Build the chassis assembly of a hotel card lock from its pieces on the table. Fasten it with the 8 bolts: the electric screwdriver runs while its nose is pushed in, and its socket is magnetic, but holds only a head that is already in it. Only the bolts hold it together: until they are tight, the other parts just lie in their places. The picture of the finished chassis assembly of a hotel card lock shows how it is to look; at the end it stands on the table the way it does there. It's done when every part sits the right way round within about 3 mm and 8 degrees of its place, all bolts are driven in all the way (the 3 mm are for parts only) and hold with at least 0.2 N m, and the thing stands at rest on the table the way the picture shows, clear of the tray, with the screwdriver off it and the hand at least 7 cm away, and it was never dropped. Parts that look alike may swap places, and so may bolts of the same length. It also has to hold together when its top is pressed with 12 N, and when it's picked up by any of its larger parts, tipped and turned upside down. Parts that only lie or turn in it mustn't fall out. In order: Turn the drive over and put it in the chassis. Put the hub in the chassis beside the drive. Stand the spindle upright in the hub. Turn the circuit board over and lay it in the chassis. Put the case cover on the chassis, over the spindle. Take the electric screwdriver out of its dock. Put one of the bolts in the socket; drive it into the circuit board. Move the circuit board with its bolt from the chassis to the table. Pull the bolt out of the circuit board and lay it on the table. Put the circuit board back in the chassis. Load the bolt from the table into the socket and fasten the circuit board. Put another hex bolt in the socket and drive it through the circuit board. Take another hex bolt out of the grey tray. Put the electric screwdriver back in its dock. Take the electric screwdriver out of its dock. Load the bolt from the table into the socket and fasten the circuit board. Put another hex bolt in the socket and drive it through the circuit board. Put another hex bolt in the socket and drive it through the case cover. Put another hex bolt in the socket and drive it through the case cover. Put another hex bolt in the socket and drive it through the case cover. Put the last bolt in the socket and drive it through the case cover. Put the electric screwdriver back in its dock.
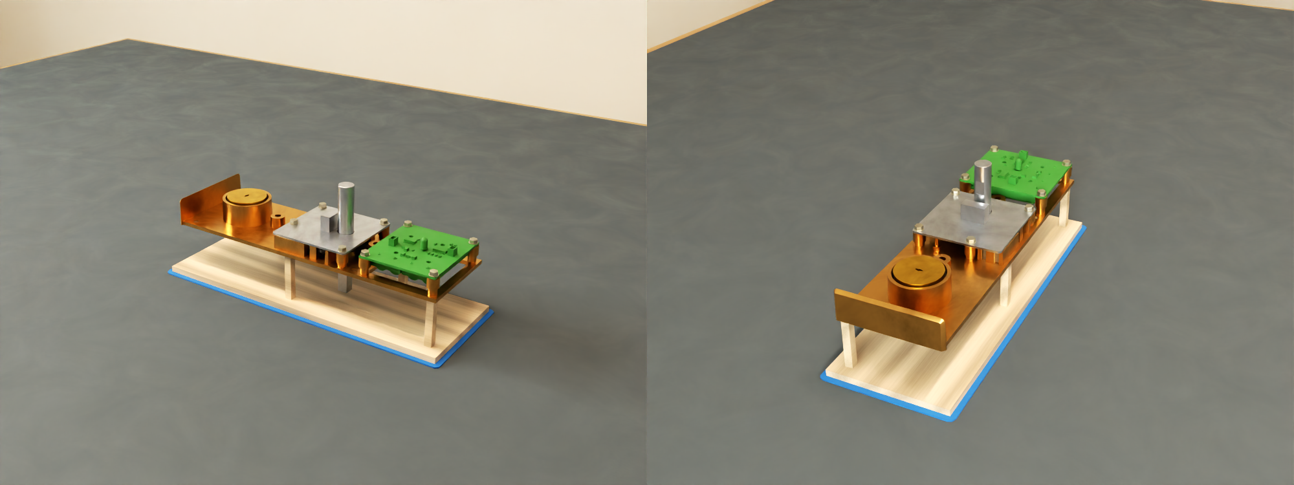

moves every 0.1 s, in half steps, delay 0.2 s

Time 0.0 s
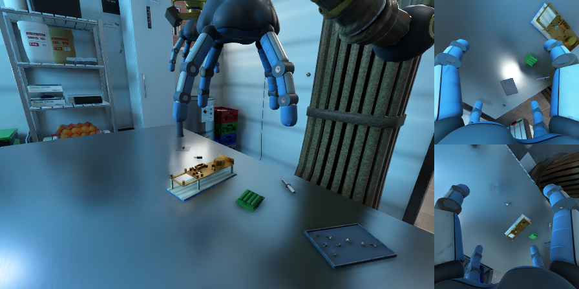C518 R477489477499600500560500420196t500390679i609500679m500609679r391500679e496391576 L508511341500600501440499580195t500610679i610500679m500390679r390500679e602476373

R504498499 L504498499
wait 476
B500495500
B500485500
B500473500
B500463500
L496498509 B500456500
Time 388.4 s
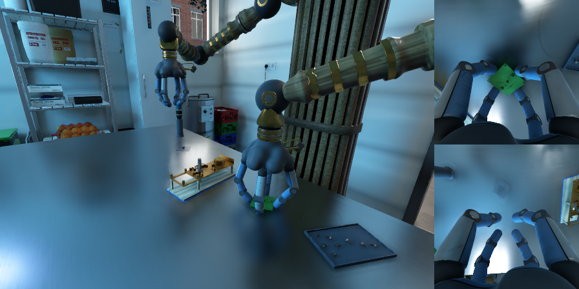C518 R449526479500600501475501403040t500471679i530500679m500530679r470501679e473467580 L533580373501600499593499463058t500539679i543500679m500461679r458499679e622467337

Lt500503500i503500500m500497500r497500500
Lt500509500i508500500m500491500r493500500
Lt500513500i512500500m500487500r488500500
Lt500512500m500488500
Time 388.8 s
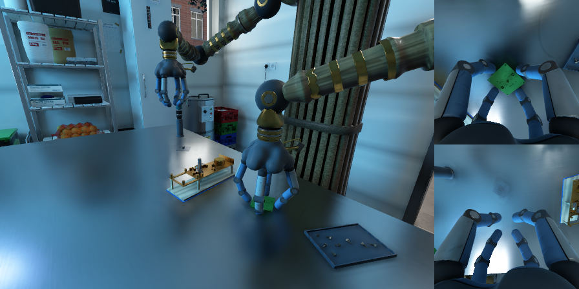C518 R449526479500600501475501403040t500471679i530500679m500530679r470501679e473467580 L533580373501600499593499463068t500544679i547500679m500457679r454500679e621467337

Li505500500m500492500r494500500
Li501500500
hold
hold
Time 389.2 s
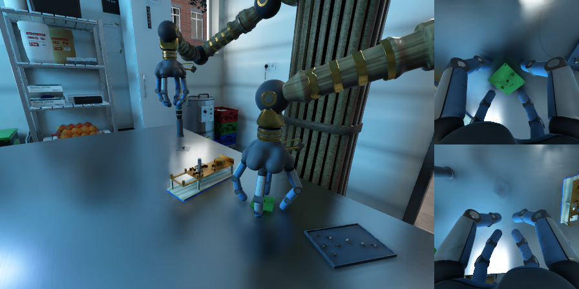C518 R449526479500600501475501403040t500471679i530500679m500530679r470501679e473467580 L533580373501600499593499463092t500556679i556500679m500444679r444500679e621467337

hold
L500492502
L500480502
L502466500
L502452500500498500500
L502448500e501472485
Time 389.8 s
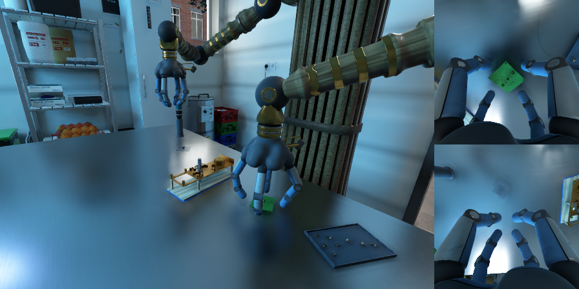C518 R449526479500600501475501403040t500471679i530500679m500530679r470501679e473467580 L533576373501600499593499463092t500556679i556500679m500444679r444500679e622465336

L502458500
L502474502
L502488502
L502496500
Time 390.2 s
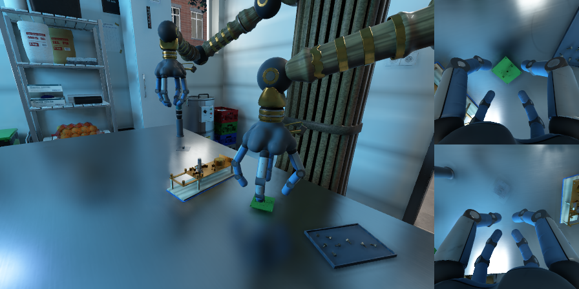C518 R449526479500600501475501403040t500471679i530500679m500530679r470501679e473467580 L533567373501600499593499464092t500556679i556500679m500444679r444500679e623460334

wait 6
Lt500501500i502500501m500499500r498500500
Lt500512503i519500503m500488503r483500502
Lt500530504i548500501m500469504r451500500
Lt500545501i567500490m500455501r433501491
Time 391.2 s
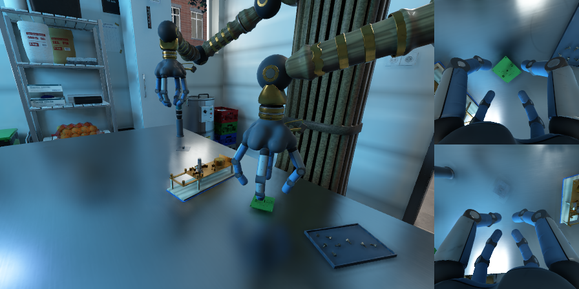C518 R449526479500600501475501403040t500471679i530500679m500530679r470501679e473467580 L533567373501600499593499464094t500557679i558500680m500444679r443500679e623460334

Lt500537498i559500482m500459497r432501477
Lt500521496i535500483r458500479
Lt500511497i516500490r481500488
Li512500492r492500493
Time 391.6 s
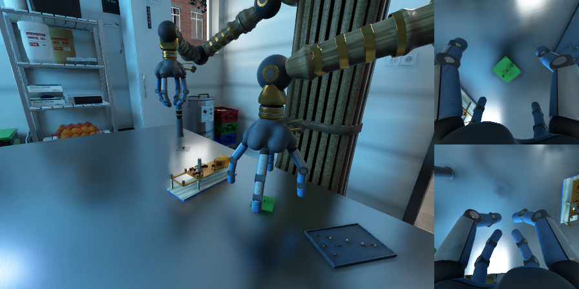C518 R449526479500600501475501403040t500471679i530500679m500530679r470501679e473467580 L533567373501600499593499464188t500604681i628500670m500396681r368500668e623460334

Lt500503499i509500494r496500496
Lt500499500i507500494
Li503500497
hold
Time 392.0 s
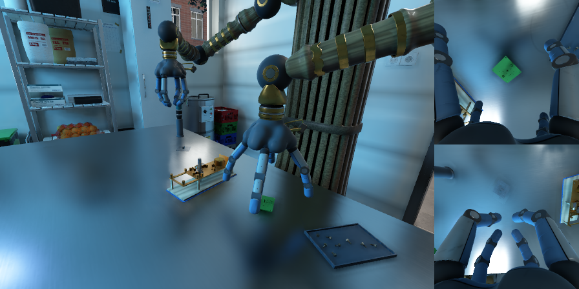C518 R449526479500600501475501403040t500471679i530500679m500530679r470501679e473467580 L533567373501600499593499464195t500611679i644500659m500390679r355500658e623460334

Li504500496
Lt500499500i503500497m500501500
L502498502500496502500t500493500m500506500
L502498502500490502500t500488500m500512500
L502500500500482500500t500489500
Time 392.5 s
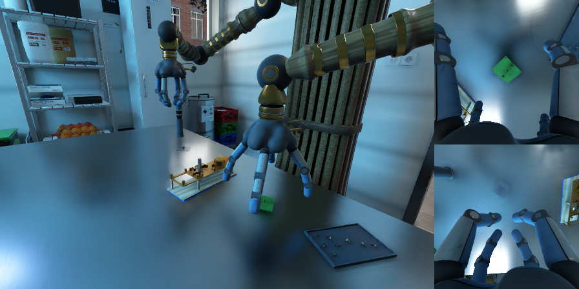C518 R449526479500600501475501403040t500471679i530500679m500530679r470501679e473467580 L533567373501600499593499464195t500609679i642500661m500391679r354500657e623460334

L502502500500472500500t500492500m500510499
L502502502500462502500t500494499m500510499
L502502502500454502500t500495500m500510500e513528514
L502502500500452502500t500494500m500512500
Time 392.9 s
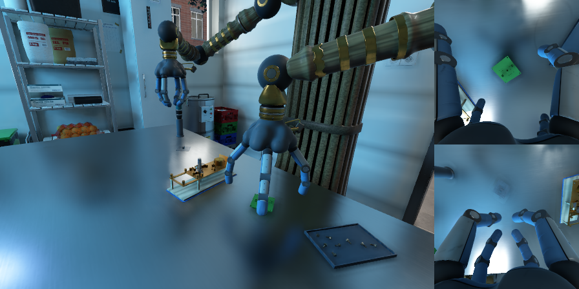C518 R449526479500600501475501403040t500471679i530500679m500530679r470501679e473467580 L533567372500600500598500481170t500595679i642500661m500406679r354500657e626465336

L502502502500452502500t500493500m500512500
L502502502500452502500t500492500m500511500
L502502502502452500500t500492500m500512500
L500502502502452502500t500492500m500512500e510530518
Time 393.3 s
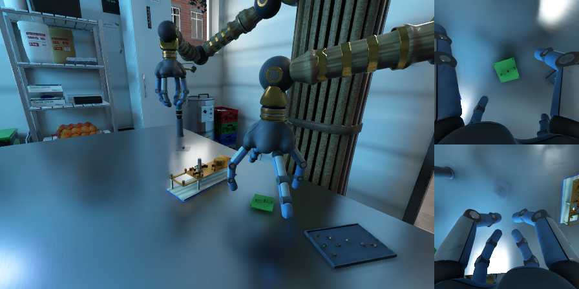C518 R449526479500600501475501403040t500471679i530500679m500530679r470501679e473467580 L533568372499600500598501518147t500587679i642500661m500420679r354500657e630472340

L502502500500452502500t500492500m500512500
L502504500500452502500t500492500m500512500
L502502500502452502500t500492500m500512500
L502502500502452500500t500491500m500512500
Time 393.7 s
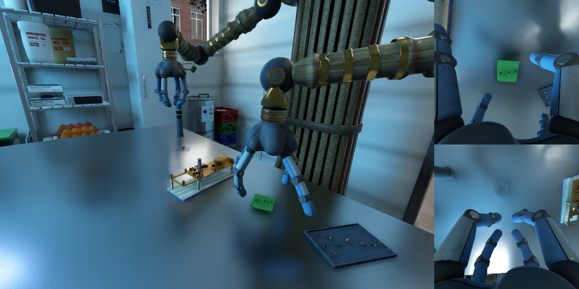C518 R449526479500600501475501403040t500471679i530500679m500530679r470501679e473467580 L532568372498600501584501554123t500577679i642500661m500434679r354500657e634479344

L502502502502452500500t500489500m500505500
L502504502500454502500t500488500m500505500e509528525
L504508501500458502500t500488500
L502510500502466502500t500499500
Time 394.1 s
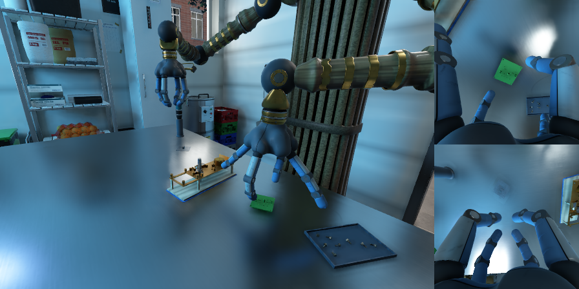C518 R449526479500600501475501403040t500471679i530500679m500530679r470501679e473467580 L532569372497600502559500581099t500564679i642500661m500445679r354500657e637486350

L500514500502474500500t500491498i502500498m500516496r502500502
L502514500500484500500t500482494i499500501m500528490r505500504
L502512502t500477493i495500504m500530488r508500506
L502506502t500503502i505500496m500487504r498500498
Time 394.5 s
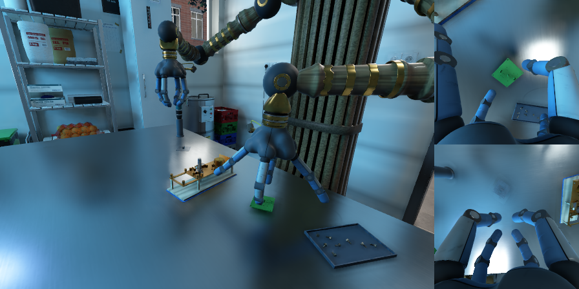C518 R449526479500600501475501403040t500471679i530500679m500530679r470501679e473467580 L532572372496600503537499593078t500553678i641500662m500456677r355500658e639491355

Lm500476508r496500497
Li507500494r496500498
Lr498500498
hold
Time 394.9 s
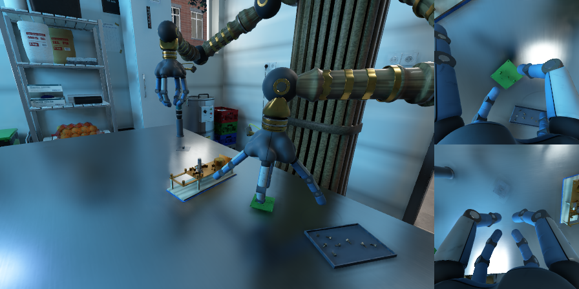C518 R449526479500600501475501403040t500471679i530500679m500530679r470501679e473467580 L532573372496600503536499593077t500550678i643500661m500453678r355500658e639492355

Lr499500499
hold
hold
hold
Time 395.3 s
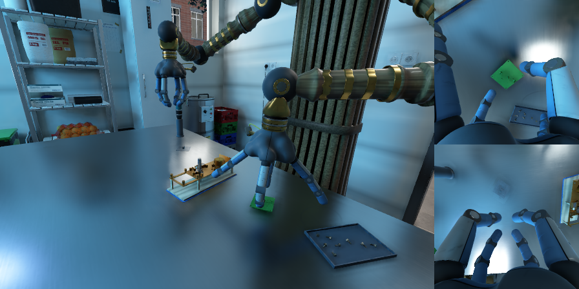C518 R449526479500600501475501403040t500471679i530500679m500530679r470501679e473467580 L532573372496600503537499593084t500552679i646500658m500448679r354500657e639492355

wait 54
L502504500
L502512500
L504520499
L504526499500502500500
L504524499
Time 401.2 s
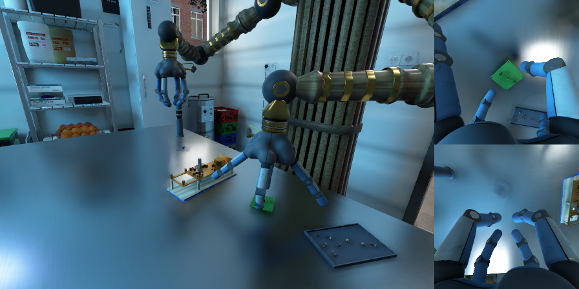C518 R449526479500600501475501403040t500471679i530500679m500530679r470501679e473467580 L532576372496600503537499593084t500552679i646500658m500448679r354500657e639492356

L502516500
L502510500
L502506502e495498497
L502502502
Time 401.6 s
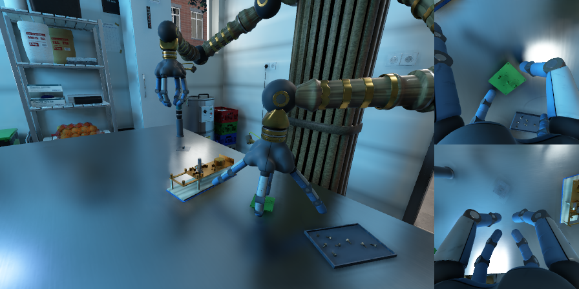C518 R449526479500600501475501403040t500471679i530500679m500530679r470501679e473467580 L533580372496600503537499593084t500552679i646500658m500448679r354500657e639493357

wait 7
Lt500499500m500501500
Lt500494500m500506500
Lt500488500m500511500
Lt500498500m500502500r501500501
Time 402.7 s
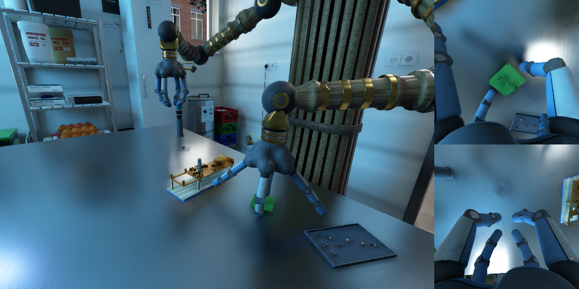C518 R449526479500600501475501403040t500471679i530500679m500530679r470501679e473467580 L533581372496600503537499593083t500551679i646500658m500449679r354500657e639493357

Lt500498499i497500502m500504499r505500504
Lt500498499i496500504m500504499r507500506
Li496500504r507500506
Li493500505r506500505
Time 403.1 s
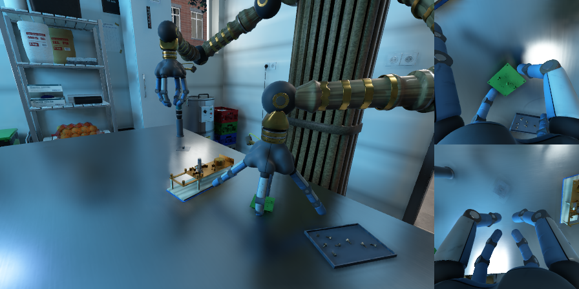C518 R449526479500600501475501403040t500471679i530500679m500530679r470501679e473467580 L533581372496600503537499593070t500545678i644500660m500456678r357500660e639493357

Li497500503r505500504
hold
hold
Lr502500501
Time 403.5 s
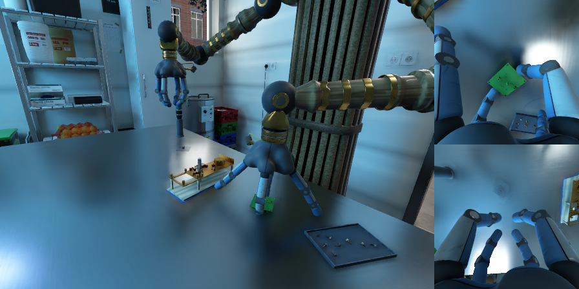C518 R449526479500600501475501403040t500471679i530500679m500530679r470501679e473467580 L533581372496600503537499593066t500543678i636500666m500458678r364500666e639493357

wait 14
L502496500
L502492500
L502486502
L502476502
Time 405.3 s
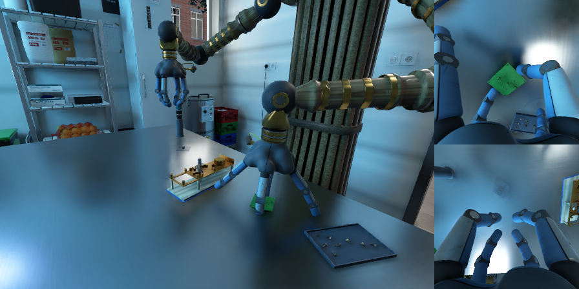C518 R449526479500600501475501403040t500471679i530500679m500530679r470501679e473467580 L533580372496600503537499593066t500543678i637500665m500458678r366500667e639493357

L498464500500502500500
L494452503500508500500
L487440507500514500500e479474474
L477432507500520500500
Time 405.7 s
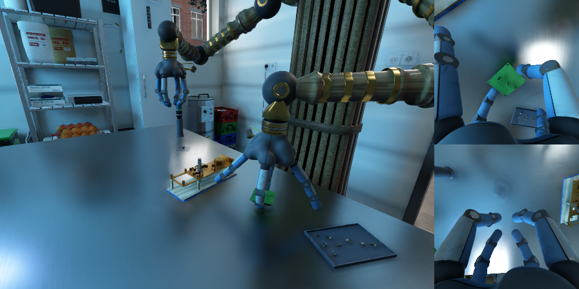C518 R449526479500600501475501403040t500471679i530500679m500530679r470501679e473467580 L532572372496600503540499592066t500543678i637500665m500458678r366500667e638491355

L469432508500528498500
L462436512500534498500
L458448514500536500500
L458462514500536500500e442464477
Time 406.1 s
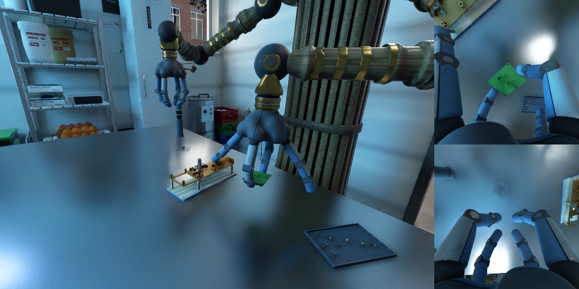C518 R449526479500600501475501403040t500471679i530500679m500530679r470501679e473467580 L525558374497600503558499582066t500543678i637500665m500458678r366500667e629483348

L462478514500534500500
L462488514500534500500
L462494514500536500500
L462496514502536500500
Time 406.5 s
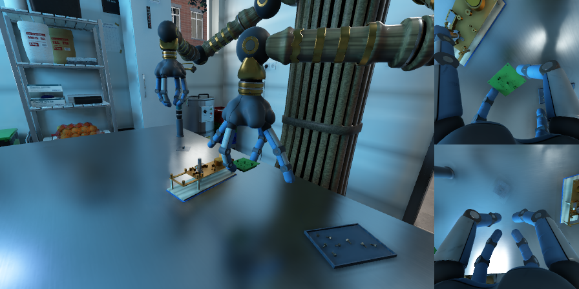C518 R449526479500600501475501403040t500471679i530500679m500530679r470501679e473467580 L516552377499600503578499563066t500543678i637500665m500458678r366500667e618477344

L460496512502536500500e446476494
L460496514500536502500
L460496514500534502500
L462496514500534500500
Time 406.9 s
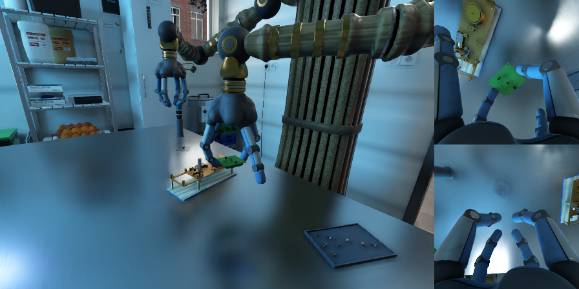C518 R449526479500600501475501403040t500471679i530500679m500530679r470501679e473467580 L507552381500600504592498539066t500543678i637500665m500458678r366500667e606472343

L462498512500536500500
L462500514502536502500e449478508
L462500514502536502500
L462500514500536502500
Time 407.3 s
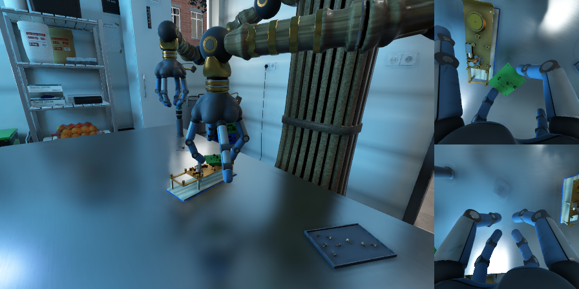C518 R449526479500600501475501403040t500471679i530500679m500530679r470501679e473467580 L498552384502600505599497512066t500543678i637500665m500458678r366500667e595468344

L462502514500534502500
L462502514502534502500
L462504512502536502500
L462508512502536502500
